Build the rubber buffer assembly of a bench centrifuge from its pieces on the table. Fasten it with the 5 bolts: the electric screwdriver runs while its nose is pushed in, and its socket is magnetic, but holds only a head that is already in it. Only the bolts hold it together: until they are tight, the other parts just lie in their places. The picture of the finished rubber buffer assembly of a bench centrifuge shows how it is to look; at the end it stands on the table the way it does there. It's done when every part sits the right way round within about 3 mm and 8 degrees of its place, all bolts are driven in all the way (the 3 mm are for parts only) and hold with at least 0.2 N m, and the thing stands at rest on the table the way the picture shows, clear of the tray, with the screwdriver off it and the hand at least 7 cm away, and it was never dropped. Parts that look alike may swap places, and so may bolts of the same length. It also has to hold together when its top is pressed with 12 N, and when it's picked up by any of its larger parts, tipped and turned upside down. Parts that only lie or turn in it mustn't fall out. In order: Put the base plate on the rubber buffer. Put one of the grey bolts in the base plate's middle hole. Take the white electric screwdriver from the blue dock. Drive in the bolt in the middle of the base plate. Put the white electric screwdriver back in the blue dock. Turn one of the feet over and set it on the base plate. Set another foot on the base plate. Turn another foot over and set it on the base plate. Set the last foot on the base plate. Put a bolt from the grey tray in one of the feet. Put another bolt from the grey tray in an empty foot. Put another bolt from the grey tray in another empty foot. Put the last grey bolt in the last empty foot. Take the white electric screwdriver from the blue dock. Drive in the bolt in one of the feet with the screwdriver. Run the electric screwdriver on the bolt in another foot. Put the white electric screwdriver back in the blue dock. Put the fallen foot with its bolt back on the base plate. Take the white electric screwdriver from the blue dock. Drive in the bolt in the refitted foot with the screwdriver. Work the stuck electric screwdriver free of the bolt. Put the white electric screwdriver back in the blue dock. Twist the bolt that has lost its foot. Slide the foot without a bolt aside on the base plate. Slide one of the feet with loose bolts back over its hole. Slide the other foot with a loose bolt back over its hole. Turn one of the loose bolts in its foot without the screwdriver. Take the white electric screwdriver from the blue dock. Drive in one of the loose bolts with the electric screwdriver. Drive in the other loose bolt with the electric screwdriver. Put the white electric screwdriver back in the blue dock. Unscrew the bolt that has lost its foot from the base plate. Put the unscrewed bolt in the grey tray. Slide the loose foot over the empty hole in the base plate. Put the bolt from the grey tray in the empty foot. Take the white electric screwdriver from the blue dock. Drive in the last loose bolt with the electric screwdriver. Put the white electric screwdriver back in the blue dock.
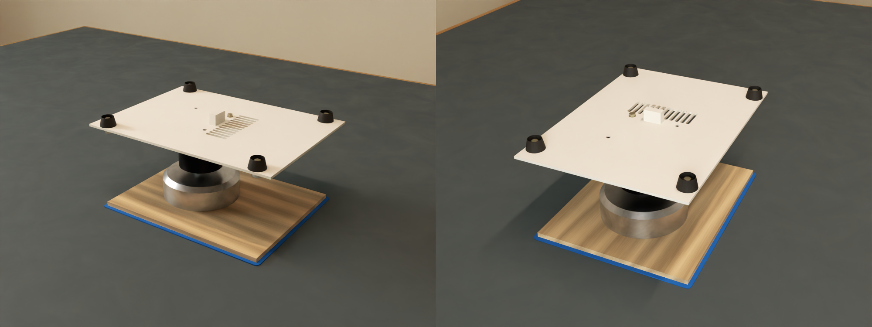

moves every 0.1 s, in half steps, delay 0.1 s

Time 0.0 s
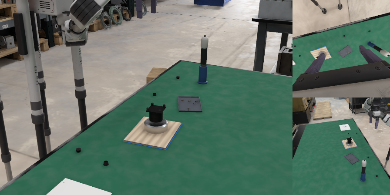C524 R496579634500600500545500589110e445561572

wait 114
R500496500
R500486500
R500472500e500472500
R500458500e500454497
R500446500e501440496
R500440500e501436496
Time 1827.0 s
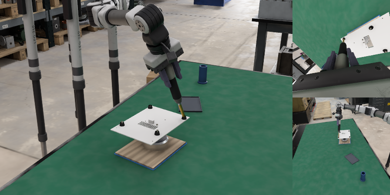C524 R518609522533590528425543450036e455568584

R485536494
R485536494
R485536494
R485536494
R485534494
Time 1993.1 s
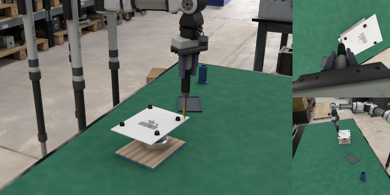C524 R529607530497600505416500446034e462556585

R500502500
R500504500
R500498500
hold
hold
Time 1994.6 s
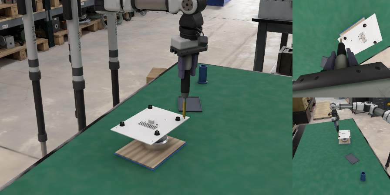C524 R529607530496600506416500446034e462556585

R507500498
R507502498
R506502495
R505502496
hold
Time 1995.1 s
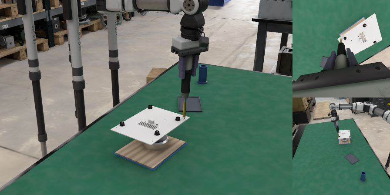C524 R529607529495600506416499446034e464556585

hold
hold
hold
hold
hold
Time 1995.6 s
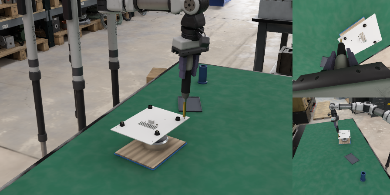C524 R529607530495600506416499446033e465556585

hold
hold
hold
hold
hold
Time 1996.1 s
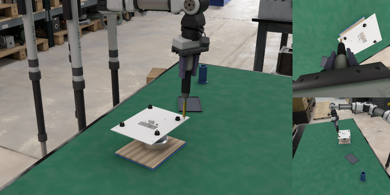C524 R529607530495600506416499446034e464556585

R504506498
R502508497
R504510498
R502510497
hold
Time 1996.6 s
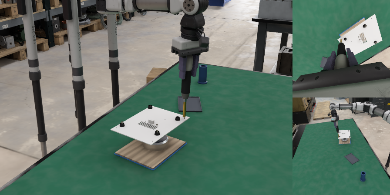C524 R529608529496600505416500446034e464556585

hold
hold
hold
hold
hold
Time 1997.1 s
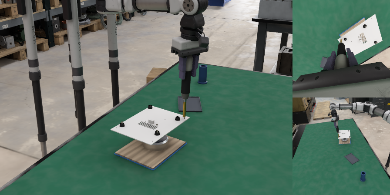C524 R530608529496600506416500446032e464556585

hold
hold
hold
hold
hold
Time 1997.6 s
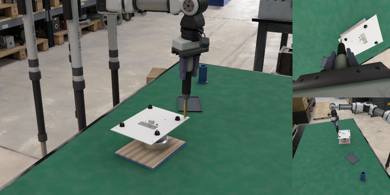C524 R530608529498600505416501445034e463557585

hold
hold
hold
hold
hold
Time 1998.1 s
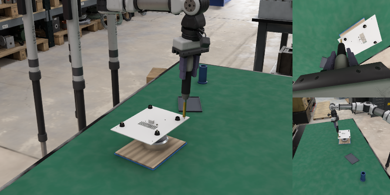C524 R530608529497600506416501445034e463557585

hold
hold
hold
hold
hold
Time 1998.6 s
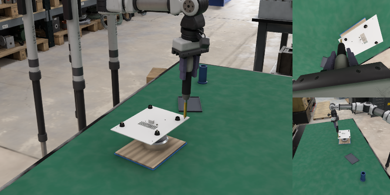C524 R529608529498600505416501445034e462557585

hold
hold
hold
hold
hold
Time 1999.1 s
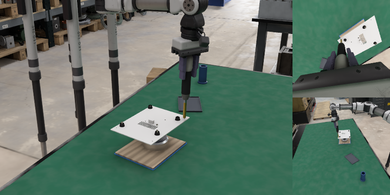C524 R529608529495600504416498445034e464556585

hold
hold
hold
hold
hold
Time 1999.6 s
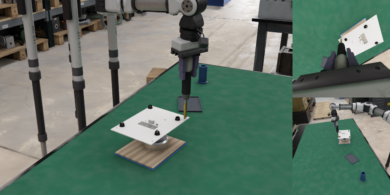C524 R529608529498600504416501445034e462556585

hold
hold
hold
hold
hold
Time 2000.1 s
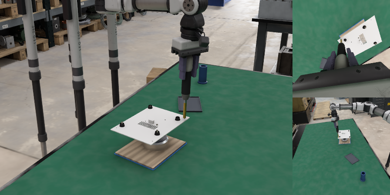C524 R530608529496600503416498446034e463556585

hold
hold
hold
hold
hold
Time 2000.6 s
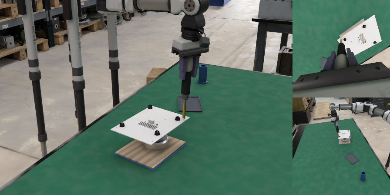C524 R529608529495600505416498446034e464556585

hold
hold
hold
hold
hold
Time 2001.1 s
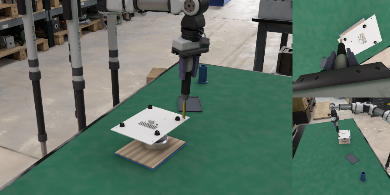C524 R529608529495600505416499446034e464556585

hold
hold
hold
hold
hold
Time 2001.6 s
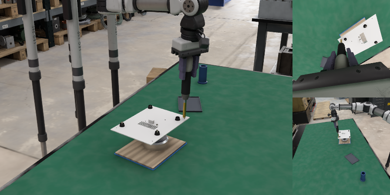C524 R529608529496600506416500446034e464557585

hold
hold
hold
hold
hold
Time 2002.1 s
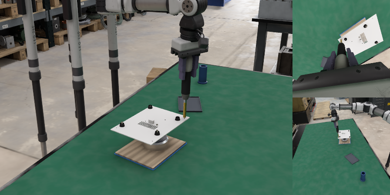C524 R529608529497600507416501446034e464557585

hold
hold
hold
hold
hold
